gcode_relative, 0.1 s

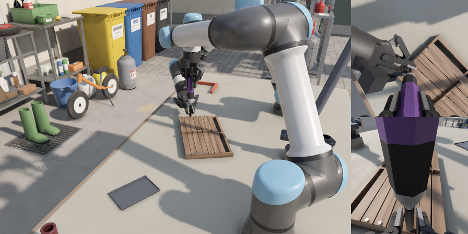R 496 -149 822, -53 68 -50, 79 61 0, 18. L 489 -141 961, 1 2 -100, -94 34 -1, 27. Camera 72 1046 1454, 34 -82 -47, -93 -38 -2

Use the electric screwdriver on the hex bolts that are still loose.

T2 G91 G1 X0.0 Y0.0 Z0.0 A0.0 B0.0 C0.0 S17.2
